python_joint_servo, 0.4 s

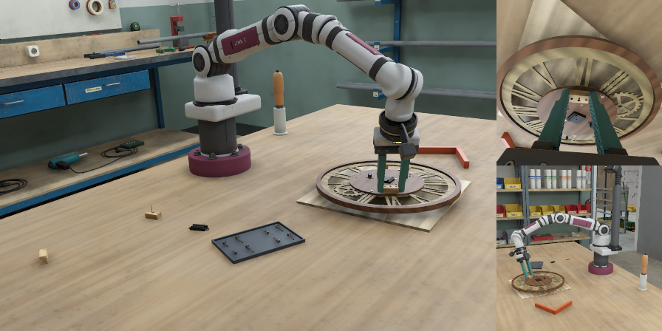R joints 6 67 51 -11 91 -163, 498 11 46, -20 29 -94, -82 -57 0, 30. Camera 939 -892 428, -65 69 -31, 74 67 -6
arm.servo_j([0.108, 1.173, 0.884, -0.196, 1.590, -2.850])
arm.gripper.move(0.030)

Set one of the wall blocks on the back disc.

arm.servo_j([0.108, 1.181, 0.883, -0.192, 1.581, -2.848])
arm.gripper.move(0.045)
